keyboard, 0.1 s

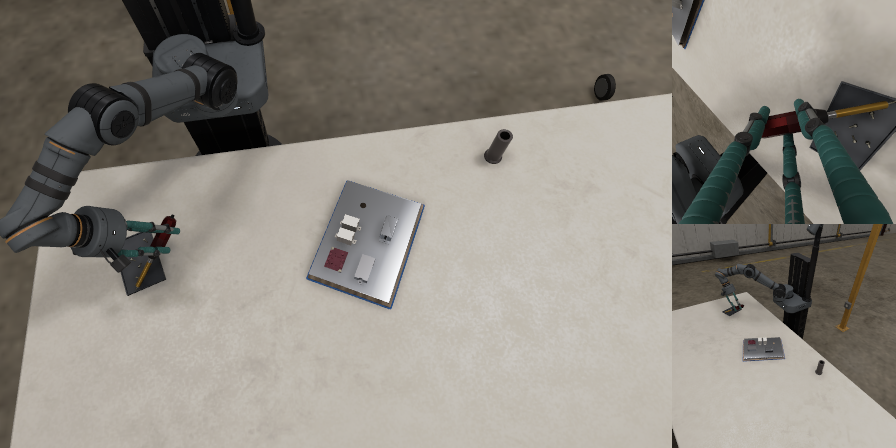R -419 924 371, 43 86 28, -6 33 -94, 45. Base. Camera 1002, -2 92 40, 100 2 0

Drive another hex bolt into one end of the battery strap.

> a3 s2 x15
